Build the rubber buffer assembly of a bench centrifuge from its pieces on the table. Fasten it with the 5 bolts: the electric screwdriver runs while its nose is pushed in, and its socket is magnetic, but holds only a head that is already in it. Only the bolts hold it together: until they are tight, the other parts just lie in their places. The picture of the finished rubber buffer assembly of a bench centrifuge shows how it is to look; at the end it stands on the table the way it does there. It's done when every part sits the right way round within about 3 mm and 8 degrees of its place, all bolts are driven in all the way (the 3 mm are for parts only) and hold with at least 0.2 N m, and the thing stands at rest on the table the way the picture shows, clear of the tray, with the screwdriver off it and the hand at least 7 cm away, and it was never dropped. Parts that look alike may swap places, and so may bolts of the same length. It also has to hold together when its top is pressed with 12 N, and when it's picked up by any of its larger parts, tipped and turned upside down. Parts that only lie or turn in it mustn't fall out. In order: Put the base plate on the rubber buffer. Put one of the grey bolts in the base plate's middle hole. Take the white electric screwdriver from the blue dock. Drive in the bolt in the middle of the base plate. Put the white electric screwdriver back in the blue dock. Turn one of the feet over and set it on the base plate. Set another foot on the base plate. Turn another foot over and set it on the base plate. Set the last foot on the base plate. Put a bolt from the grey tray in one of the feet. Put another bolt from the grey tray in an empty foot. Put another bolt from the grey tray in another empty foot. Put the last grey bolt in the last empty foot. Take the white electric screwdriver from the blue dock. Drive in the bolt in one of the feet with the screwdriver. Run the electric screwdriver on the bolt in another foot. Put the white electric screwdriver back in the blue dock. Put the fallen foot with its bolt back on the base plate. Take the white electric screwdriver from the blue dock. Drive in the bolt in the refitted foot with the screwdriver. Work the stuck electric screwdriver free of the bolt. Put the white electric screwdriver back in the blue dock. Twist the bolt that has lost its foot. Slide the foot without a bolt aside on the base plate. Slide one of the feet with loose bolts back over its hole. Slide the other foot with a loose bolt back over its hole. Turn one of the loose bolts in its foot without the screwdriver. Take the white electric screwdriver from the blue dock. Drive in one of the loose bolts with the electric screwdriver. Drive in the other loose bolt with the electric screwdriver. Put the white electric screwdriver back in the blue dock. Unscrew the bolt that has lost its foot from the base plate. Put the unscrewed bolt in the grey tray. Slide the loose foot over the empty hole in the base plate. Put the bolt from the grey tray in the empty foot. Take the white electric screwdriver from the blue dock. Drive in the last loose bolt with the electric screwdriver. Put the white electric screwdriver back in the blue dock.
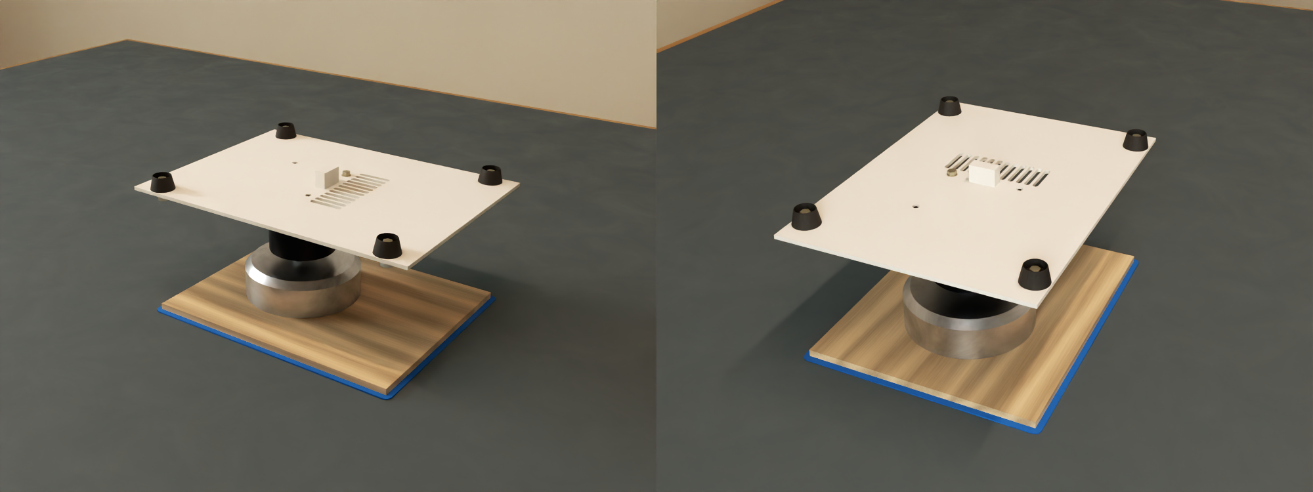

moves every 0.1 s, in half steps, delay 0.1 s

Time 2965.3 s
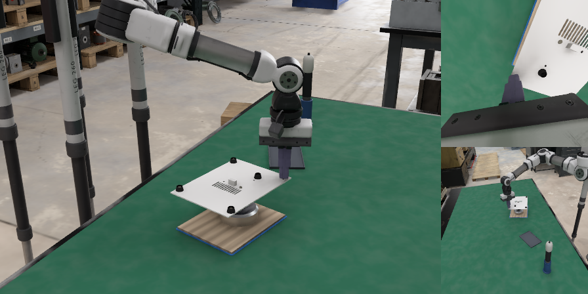C524 R531644530501600500400501510000e446557540

hold
R500502500
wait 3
R500502500500498500500
R501500498
hold
hold
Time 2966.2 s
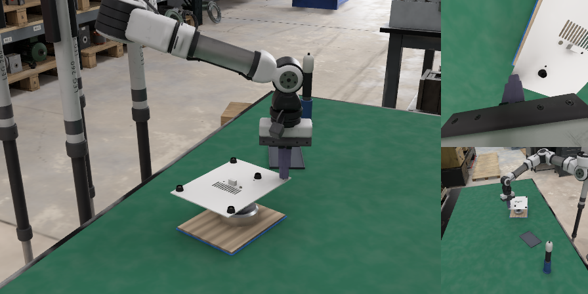C524 R531644530501600500400501508000e446557540

R500498500
hold
R499500502500498500500
hold
R500500500
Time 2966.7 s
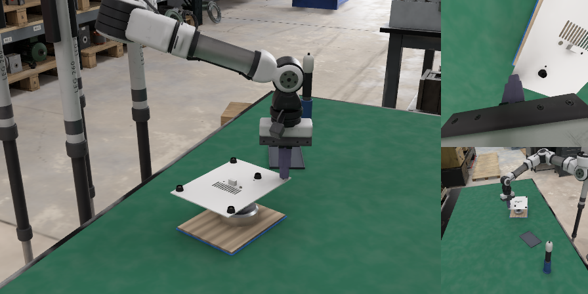C524 R531644530501600500400501507000e446557540

hold
hold
R498500499
hold
R500500500500498500500
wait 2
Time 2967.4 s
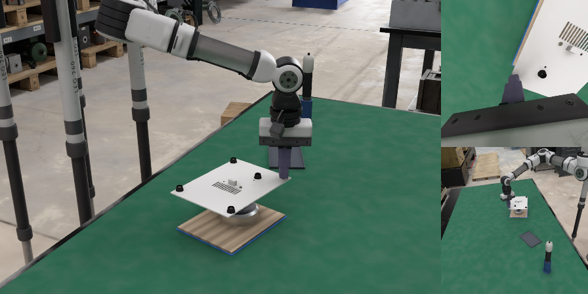C524 R531644530501600500400501506000e446557540

R500502500
hold
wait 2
R500500500500498500500
R502500501
hold
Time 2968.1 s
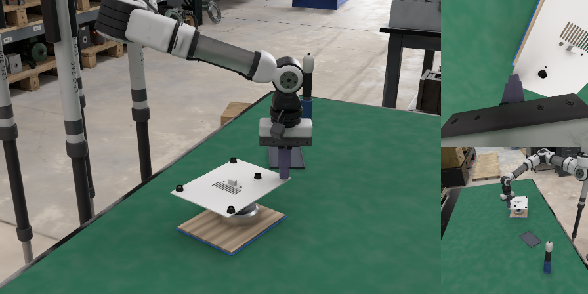C524 R531644530501600500400501506000e446557540

hold
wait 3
R498498499500498500500
hold
hold
hold
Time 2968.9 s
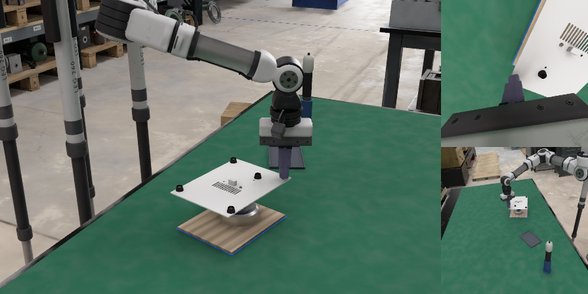C524 R531644530501600500400501505000e446557540

hold
hold
R500502500500498500500
hold
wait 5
R500500500500498500500
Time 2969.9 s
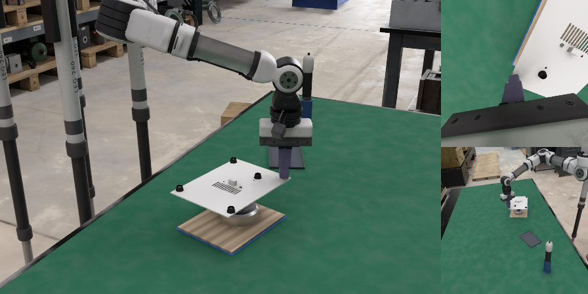C524 R531644530501600500400501504000e446557540

hold
hold
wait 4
R500498500500498500500
R498498499
hold
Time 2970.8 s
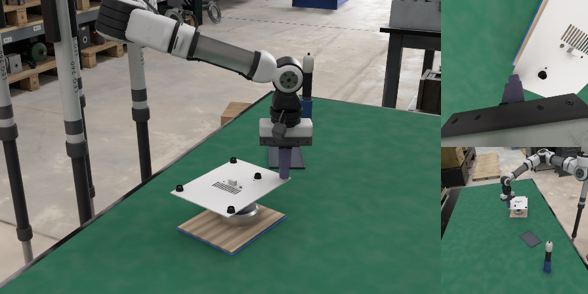C524 R531644530501600500400501502000e446557540

R500502500
hold
hold
R500500500500498500500
hold
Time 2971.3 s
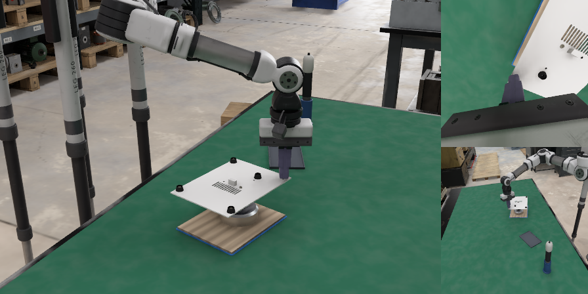C524 R531644530501600500400501502000e446558540

hold
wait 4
R502500501500498500500
hold
R500500500
hold
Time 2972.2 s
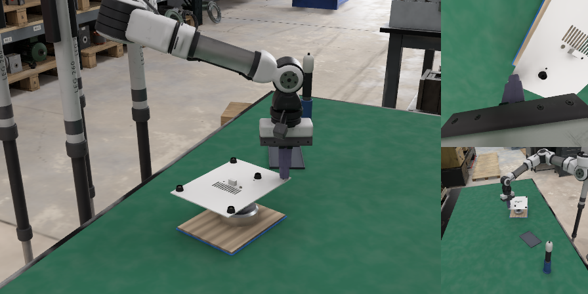C524 R531644530501600500400501500000e446558540

R500500497
hold
hold
R499500502500498500500
hold
hold
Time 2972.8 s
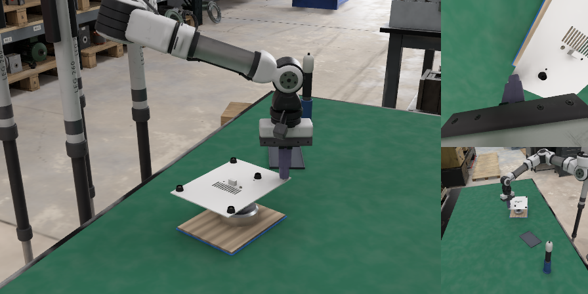C524 R531644530501600500400501499000e446558540

hold
hold
hold
hold
R500500500500500500514
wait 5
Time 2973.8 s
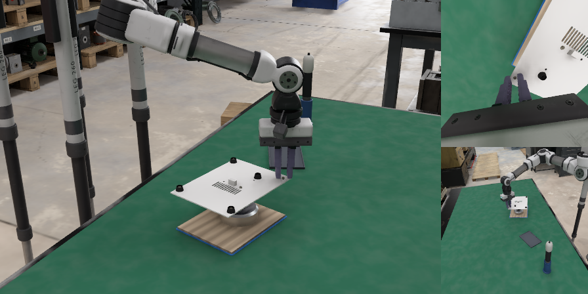C524 R531644530501600500400501499014e445558540

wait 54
R500500500500502500500
R500502500500522500500
R500504500500550500500
R500504500500552500500
R500502500
hold
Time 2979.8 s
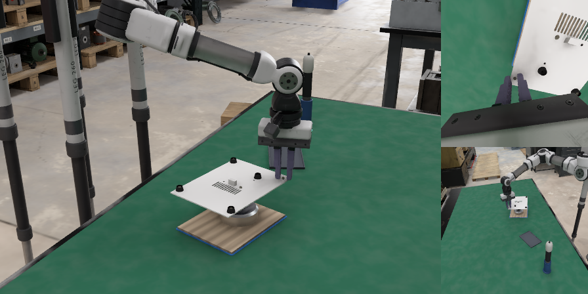C524 R531645530501600500404501526014e446557540

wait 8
R500500500500500500486
hold
hold
hold
hold
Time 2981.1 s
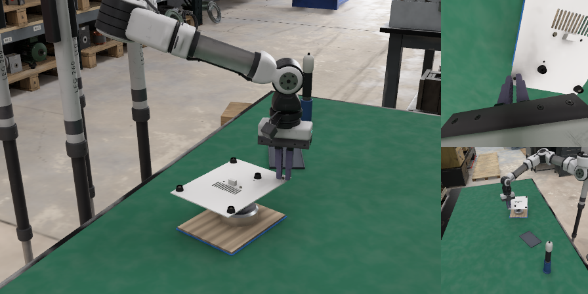C524 R531645530501600500404501527005e446557540

hold
hold
hold
hold
hold
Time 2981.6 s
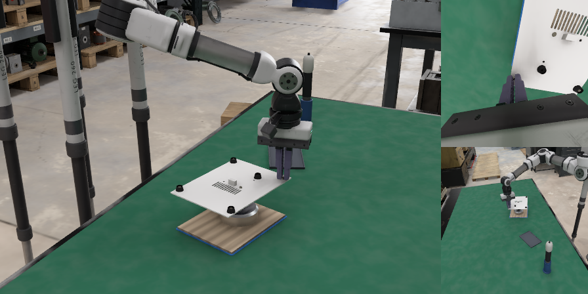C524 R531645530501600500404501527004e446557540

hold
hold
hold
hold
hold
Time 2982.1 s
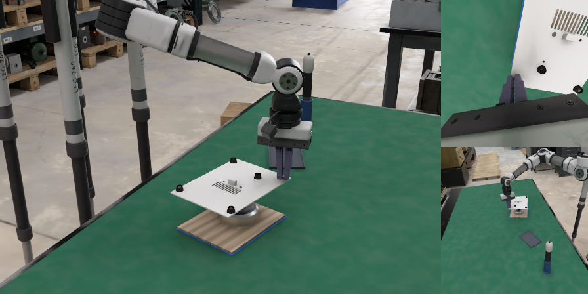C524 R531645530501600500404501527004e446557540

hold
R502502501
hold
hold
hold
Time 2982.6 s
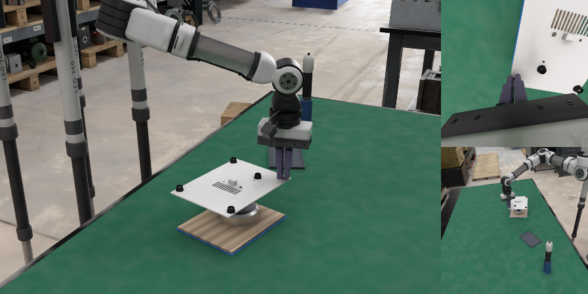C524 R531645530501600500404501527004e446557540

hold
hold
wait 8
R502500501
hold
R502500501500498500500
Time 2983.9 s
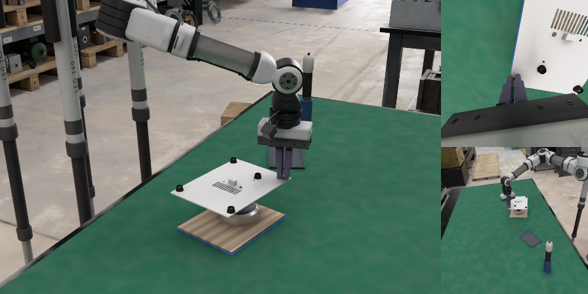C524 R531645530501600500404501527004e446557540

hold
hold
hold
hold
R503500502500498500500
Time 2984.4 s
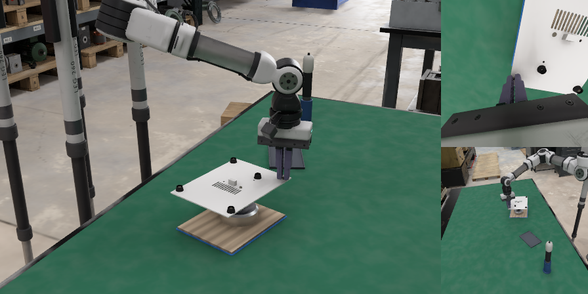C524 R531645530501600500404501526004e446557540

hold
hold
R502500501
hold
hold
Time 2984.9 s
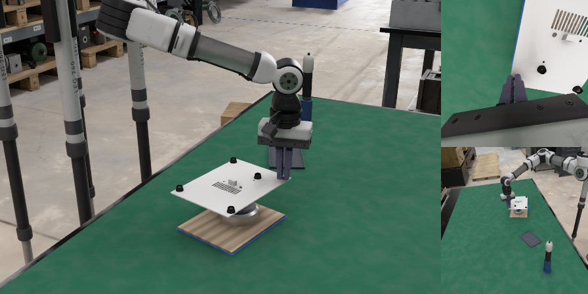C524 R531645530500600500403500526004e446557540

R503500500
R503500500500498500500
R504502501
R502502501
R502502501500498497500
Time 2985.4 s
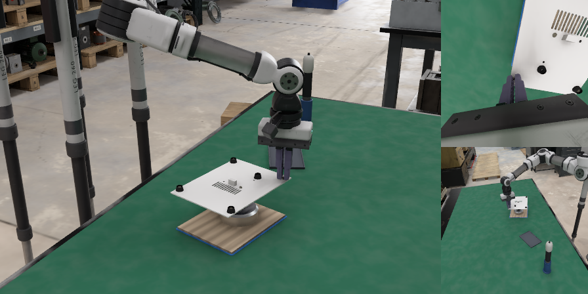C524 R531645530500600500403500525004e446557540

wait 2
R502502501500498500500
R503502502
hold
R502502501500498500500
hold
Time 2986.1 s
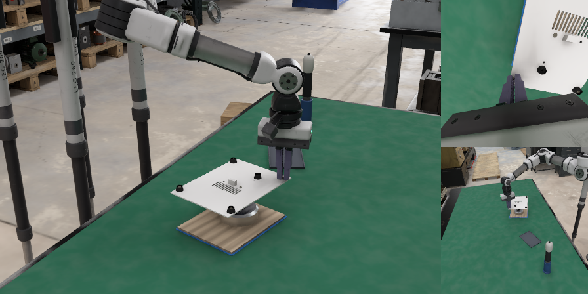C524 R531645530501600500403501524004e446557540

R503502500
R503502500500498500500
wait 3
R502502501500498500500
hold
hold
R502500501
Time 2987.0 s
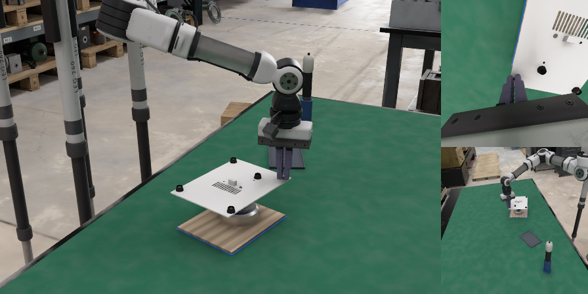C524 R531645530500600500403500523004e446557540

R502500501501498498500
hold
R502502501
R502502501500498500500
hold
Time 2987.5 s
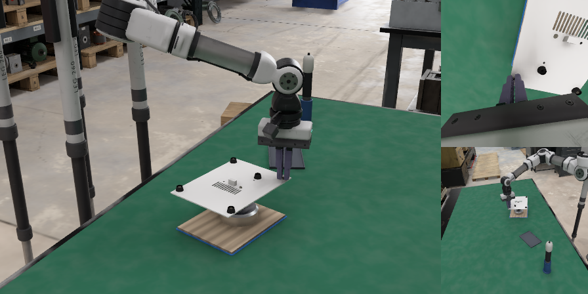C524 R531645530501600500403501523004e446557540

R502502501500498500500
hold
hold
hold
R502502501500498500500
